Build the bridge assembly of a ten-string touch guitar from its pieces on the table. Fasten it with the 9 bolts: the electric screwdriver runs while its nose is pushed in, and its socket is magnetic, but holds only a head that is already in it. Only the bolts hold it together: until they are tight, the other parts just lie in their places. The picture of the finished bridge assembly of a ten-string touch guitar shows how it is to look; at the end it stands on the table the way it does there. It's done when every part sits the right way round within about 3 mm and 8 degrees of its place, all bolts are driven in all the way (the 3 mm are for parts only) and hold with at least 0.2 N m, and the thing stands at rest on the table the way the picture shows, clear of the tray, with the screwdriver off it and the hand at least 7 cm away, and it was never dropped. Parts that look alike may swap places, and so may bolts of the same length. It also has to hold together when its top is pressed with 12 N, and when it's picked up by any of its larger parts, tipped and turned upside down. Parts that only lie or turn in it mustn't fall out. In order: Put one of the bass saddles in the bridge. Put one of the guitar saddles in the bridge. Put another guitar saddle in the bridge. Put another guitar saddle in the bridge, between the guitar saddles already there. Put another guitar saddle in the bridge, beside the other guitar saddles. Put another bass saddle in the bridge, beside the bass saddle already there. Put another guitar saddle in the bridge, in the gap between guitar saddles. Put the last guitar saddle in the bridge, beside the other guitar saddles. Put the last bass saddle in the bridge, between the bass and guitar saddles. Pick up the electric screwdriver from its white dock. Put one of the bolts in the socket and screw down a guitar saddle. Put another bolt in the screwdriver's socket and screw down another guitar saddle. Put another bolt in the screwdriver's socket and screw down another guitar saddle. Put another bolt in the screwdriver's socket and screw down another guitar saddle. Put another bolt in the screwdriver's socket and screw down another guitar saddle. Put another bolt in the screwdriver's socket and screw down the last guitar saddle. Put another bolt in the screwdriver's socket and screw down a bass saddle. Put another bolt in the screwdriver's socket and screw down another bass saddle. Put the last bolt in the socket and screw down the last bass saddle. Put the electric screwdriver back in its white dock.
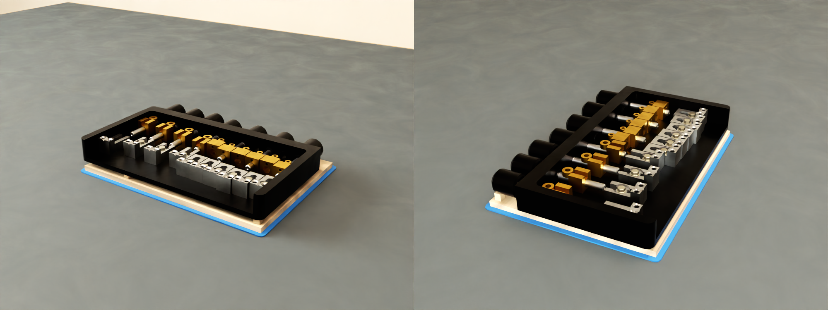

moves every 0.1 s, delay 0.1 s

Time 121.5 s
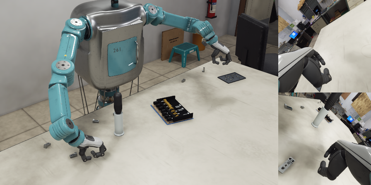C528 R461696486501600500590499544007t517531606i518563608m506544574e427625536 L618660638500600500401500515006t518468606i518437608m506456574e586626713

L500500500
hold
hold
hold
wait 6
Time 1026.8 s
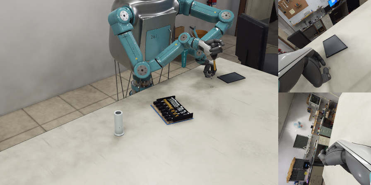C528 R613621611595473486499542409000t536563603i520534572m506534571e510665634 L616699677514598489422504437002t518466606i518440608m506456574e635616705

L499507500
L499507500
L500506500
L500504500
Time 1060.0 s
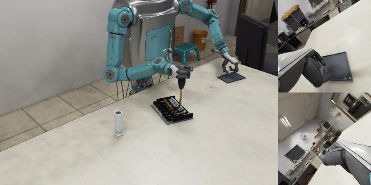C528 R571643575594493468468498405000t536563603i520535572m506533571e471673636 L648696684494598483415503552003t518466607i518440608m506457574e628630775

hold
R500501501500500500500
R500503502i502510484
R500504502
R500504501
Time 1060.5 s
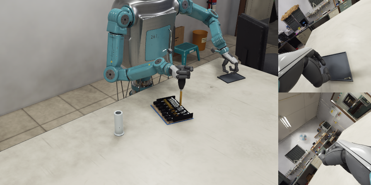C528 R571644575594492468468498405000t536563603i520535572m506533571e471673637 L648696683494598483415503552003t518466607i518440608m506457574e628630775

R500503500
hold
hold
hold
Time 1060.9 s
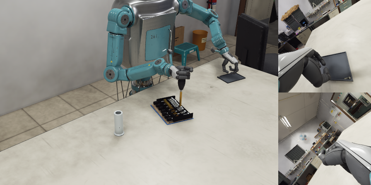C528 R571644575594492468468498405000t536563603i520534572m506533571e470673637 L648696684494598483415503552003t518466607i518440608m506457574e628630775

hold
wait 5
R500500500
R500498500
R500497500m499511486
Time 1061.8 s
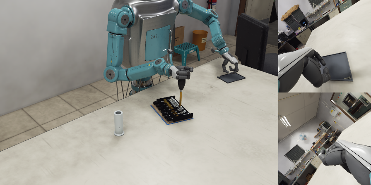C528 R571644575594493468468498405000t536563603i520534572m506533571e470673637 L648696684494598483415503552003t518466607i518440608m506457574e628630775

hold
R500500501 L500500500
R500503501
R500503500500500500500m500511486
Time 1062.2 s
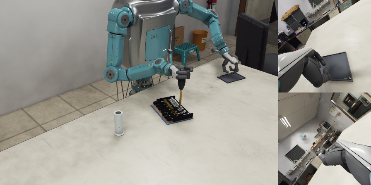C528 R571644575594492468468498405000t536563603i519534572m505534571e471673637 L648696683494598483415503552003t518466607i518440608m506457574e628630775

R500502500
hold
hold
Rm501511486
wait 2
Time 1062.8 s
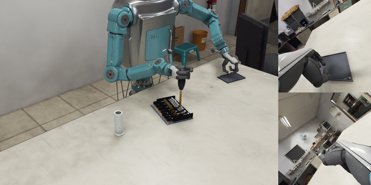C528 R571644575594492468468498405000t536563603i519534572m505534571e471673638 L648696684494598483415503552003t518466607i518440608m506457574e628630775

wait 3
R500499500
R500497499e499499496
hold
hold
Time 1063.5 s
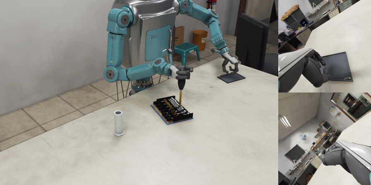C528 R571644575594493468468498405000t536563603i519534572m506533571e470673637 L648696683494598483415503552003t518466607i518440608m506457574e628630775

R500500500m500511486
R500503500
hold
hold
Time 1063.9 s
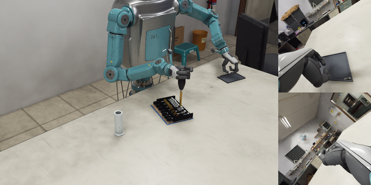C528 R571644575594492468468498405000t536563603i519534572m506533571e470673637 L648696683494598483415503552003t518466607i518440608m506457574e628630775

hold
R501501500
hold
hold
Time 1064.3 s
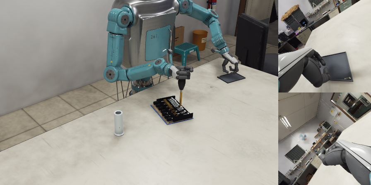C528 R571644575594492468468498405000t536563603i520534572m506534571e470673637 L648696683494598483415503552003t518466607i518440608m506457574e628630775

hold
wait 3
R499499500
R499498499
R499497499
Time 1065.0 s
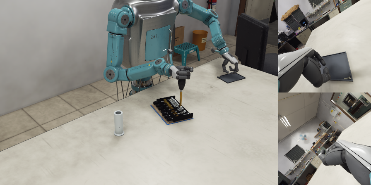C528 R571644575594493468468498405000t536563603i519534572m506534571e470673637 L648696683494598483415503552003t518466607i518440608m506457574e628630775

hold
R500499501
R500502501m499511486
R500503501
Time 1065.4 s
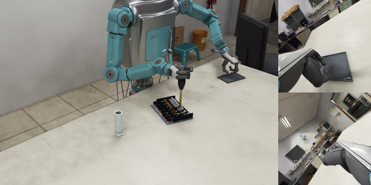C528 R571644575594492468468498405000t536563603i519534572m506533571e470673637 L648696683494598483415503552003t518466607i518440608m506457574e628630775

hold
hold
Rm500511486
hold
hold
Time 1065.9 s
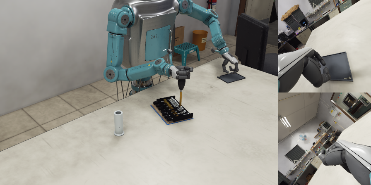C528 R571644575594492468468498405000t536563603i519534572m505534571e470673637 L648696684494598483415503552003t518466607i518440608m506457574e628630775

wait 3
Rm501511486
R500499500
R499497500
hold
R500497502
R501500502
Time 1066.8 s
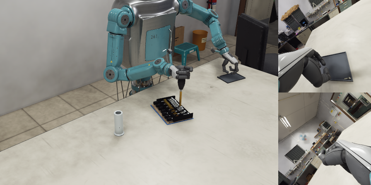C528 R570644575594492468468498405000t536563603i520534572m506534571e470673637 L648696683494598483415503552003t518466607i518440608m506457574e628630775

R501502501
R500502500
hold
hold
